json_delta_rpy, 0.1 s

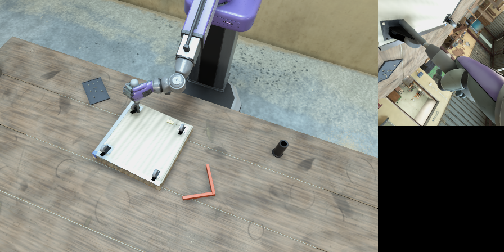R 633 -194 183, -19 -98 -5, 97 -18 -16, 0, tips 35 64 102, 19 32 74, 6 29 74, -8 26 69, -20 27 70. Base. Camera 1275 283 1107, -51 -14 -85, -35 94 5

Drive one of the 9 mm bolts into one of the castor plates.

{"arm": {"thumb": {"thumb_x": -1.0, "thumb_y": 0.9, "thumb_z": -0.4}, "ring": {"ring_x": 1.0, "ring_y": -0.7, "ring_z": -0.7}}}
